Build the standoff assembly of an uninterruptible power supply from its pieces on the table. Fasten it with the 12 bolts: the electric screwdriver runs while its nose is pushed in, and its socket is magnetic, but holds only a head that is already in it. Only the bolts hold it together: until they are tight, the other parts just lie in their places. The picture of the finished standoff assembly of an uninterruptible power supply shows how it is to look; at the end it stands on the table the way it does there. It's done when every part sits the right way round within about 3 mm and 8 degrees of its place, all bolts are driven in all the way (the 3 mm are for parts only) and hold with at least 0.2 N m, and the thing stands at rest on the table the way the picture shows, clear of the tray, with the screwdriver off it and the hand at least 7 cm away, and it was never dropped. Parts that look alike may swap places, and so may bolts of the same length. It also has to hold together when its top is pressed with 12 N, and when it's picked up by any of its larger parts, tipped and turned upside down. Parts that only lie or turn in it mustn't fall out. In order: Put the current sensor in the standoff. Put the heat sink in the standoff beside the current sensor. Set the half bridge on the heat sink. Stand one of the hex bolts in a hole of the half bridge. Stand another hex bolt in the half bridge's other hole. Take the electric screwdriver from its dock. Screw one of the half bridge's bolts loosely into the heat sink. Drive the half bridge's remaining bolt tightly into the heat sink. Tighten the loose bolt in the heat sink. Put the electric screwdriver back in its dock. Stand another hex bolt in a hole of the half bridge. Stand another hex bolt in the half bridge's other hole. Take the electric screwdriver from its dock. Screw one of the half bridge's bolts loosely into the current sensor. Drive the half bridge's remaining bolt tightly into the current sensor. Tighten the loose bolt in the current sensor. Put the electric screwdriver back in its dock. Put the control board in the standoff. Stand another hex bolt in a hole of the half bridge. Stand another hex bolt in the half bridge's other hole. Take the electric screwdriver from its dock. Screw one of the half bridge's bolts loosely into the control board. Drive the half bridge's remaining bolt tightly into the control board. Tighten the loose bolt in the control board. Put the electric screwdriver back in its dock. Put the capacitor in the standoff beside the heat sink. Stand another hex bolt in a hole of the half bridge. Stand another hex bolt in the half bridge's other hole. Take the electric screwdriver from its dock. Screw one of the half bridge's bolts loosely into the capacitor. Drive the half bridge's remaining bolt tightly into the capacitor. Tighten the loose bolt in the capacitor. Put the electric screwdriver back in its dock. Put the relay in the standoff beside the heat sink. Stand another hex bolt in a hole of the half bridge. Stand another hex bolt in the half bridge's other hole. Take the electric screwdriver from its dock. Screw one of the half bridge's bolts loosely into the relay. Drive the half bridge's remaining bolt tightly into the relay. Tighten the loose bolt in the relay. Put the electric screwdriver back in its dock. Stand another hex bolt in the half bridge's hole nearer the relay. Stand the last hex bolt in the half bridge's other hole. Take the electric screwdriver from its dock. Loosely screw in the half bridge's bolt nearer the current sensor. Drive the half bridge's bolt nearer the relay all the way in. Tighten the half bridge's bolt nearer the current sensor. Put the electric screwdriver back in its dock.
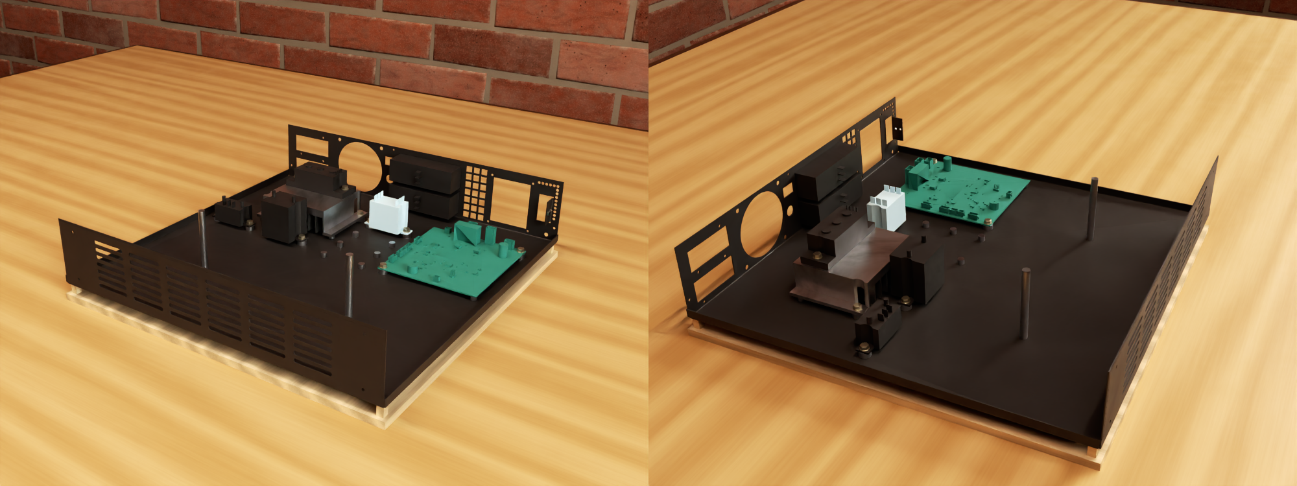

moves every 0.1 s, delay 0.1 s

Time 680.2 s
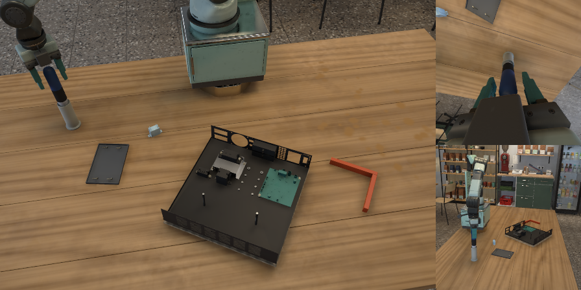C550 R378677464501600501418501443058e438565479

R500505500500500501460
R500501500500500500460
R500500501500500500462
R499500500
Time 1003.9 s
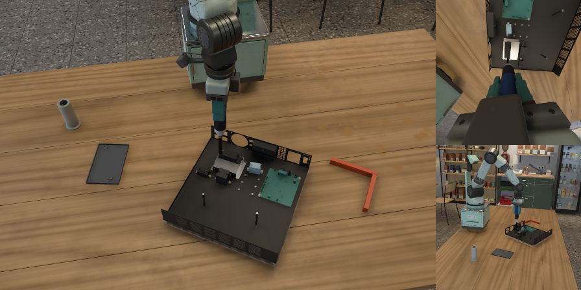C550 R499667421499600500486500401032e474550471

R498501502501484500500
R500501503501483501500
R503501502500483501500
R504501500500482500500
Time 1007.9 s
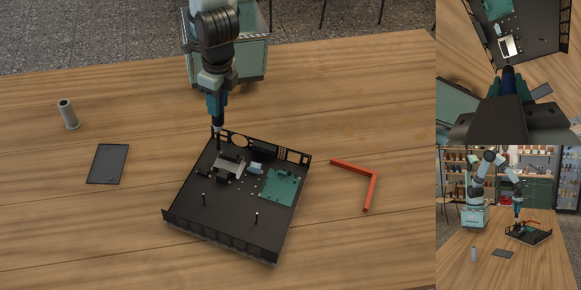C550 R498664422499600501444500417032e477547475

R500499500500534500500
R499499500500535500500
R499499500500535500500
R500499500500535500500
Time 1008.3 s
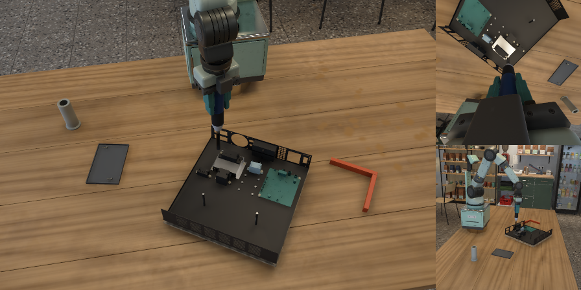C550 R497664422499600502410500457032e481546475

R500498500500534500500
R500498500500535500500
R499499501500534500500
R499499501500533500500
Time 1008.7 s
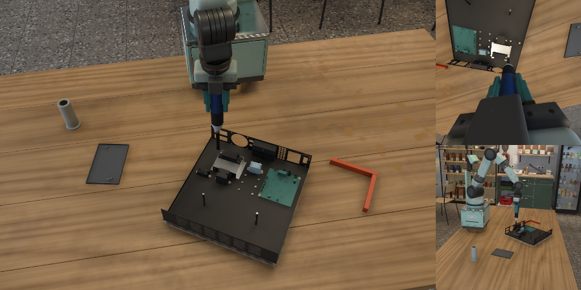C550 R497663422500600502400500509032e485545475

R500499500500521500500
hold
hold
hold
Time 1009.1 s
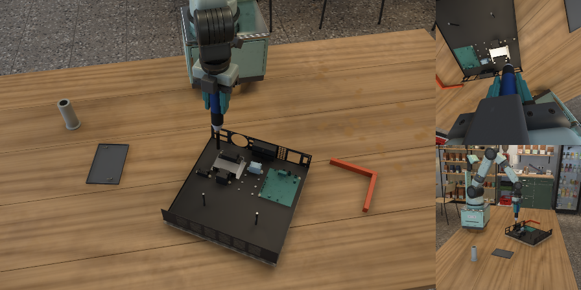C550 R497663422500600502408500540032e487545476

hold
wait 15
R500501500
R501502500
R502503500
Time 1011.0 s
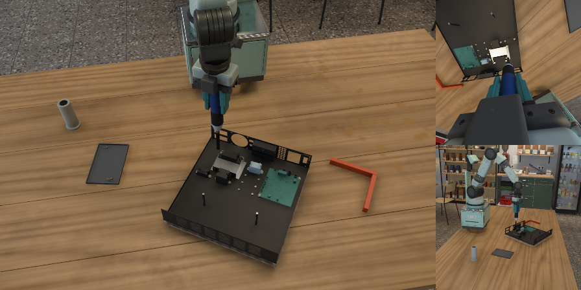C550 R497664422500600502408500539032e487545476

R503503500
R503503500
R502503500
R501502499
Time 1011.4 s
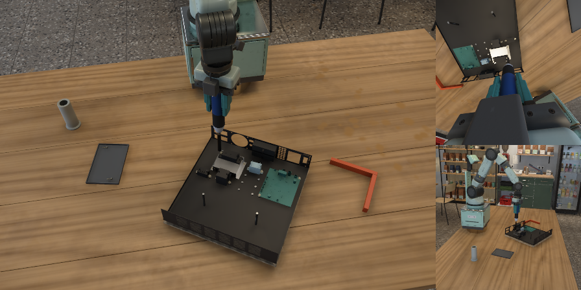C550 R498665422500600502408500539032e488546474

R501501499
R501501499
R501501500
R501501500
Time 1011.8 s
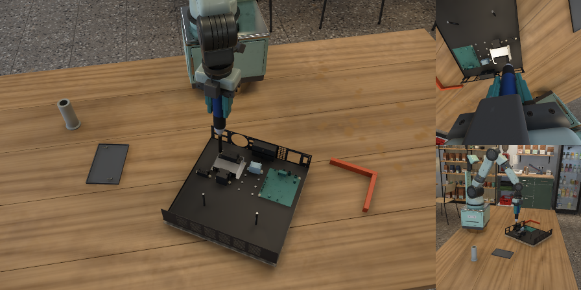C550 R499667422500600502408500539032e488546473

hold
R501500500
R501500500
R500501500
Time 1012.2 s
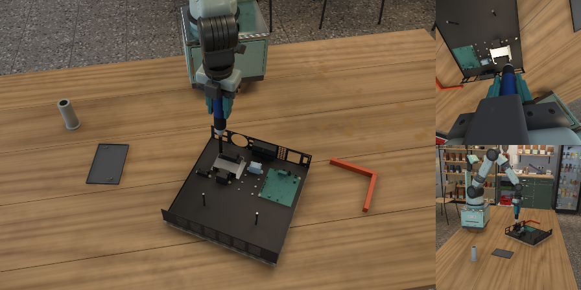C550 R499667422500600502408500539032e488546473

hold
R500499500
hold
hold
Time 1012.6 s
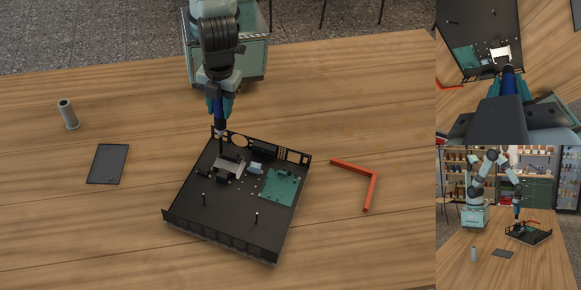C550 R499667422501600502408500539032e488546473

hold
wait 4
R500501500
R499501500500495500500
R498501500500483500500
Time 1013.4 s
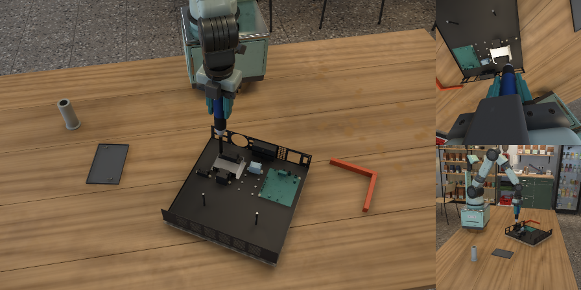C550 R499667422500600502408500539032e488546472

R498501501500473500500
R500501502500470501500
R501501502500470501500
R502501501500470500500
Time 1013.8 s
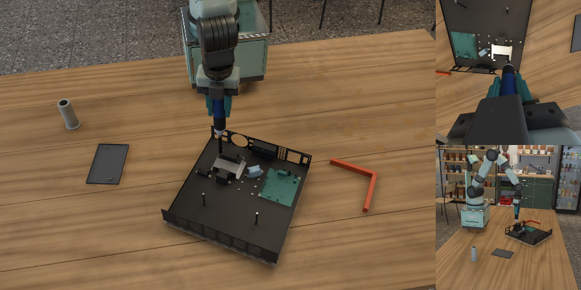C550 R499667422500600501401500512032e486547473

R502501499501470500500
R502501498501470500500
R500501498500470500500
R499501498500471500500
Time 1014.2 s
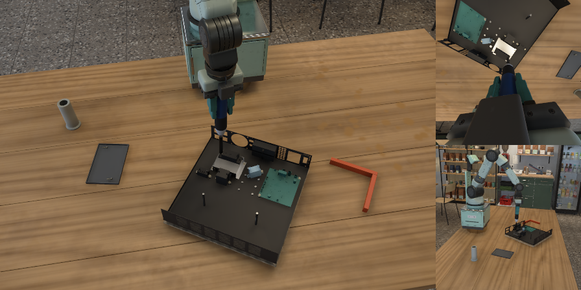C550 R500667421499600502408500461032e483547472

R498501498500470500500
R497501499499470500500
R497501501499470500500e486503500
R498501502500470500500
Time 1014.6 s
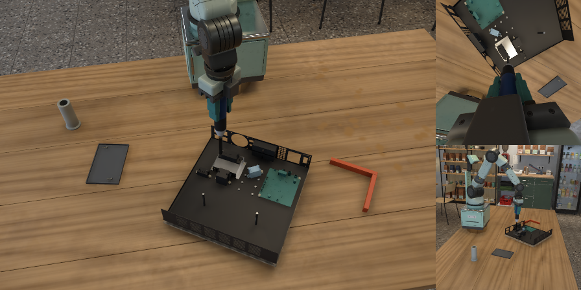C550 R499667421499600501435500424032e479548471

R499501502500471500500
R501501502500470500500
R501501501501476500500
R501501500501488500500
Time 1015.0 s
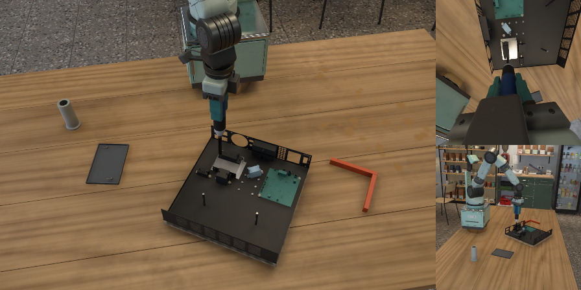C550 R499667421499600500469499405032e474549472

R500501500
R500501500500500500500
hold
hold
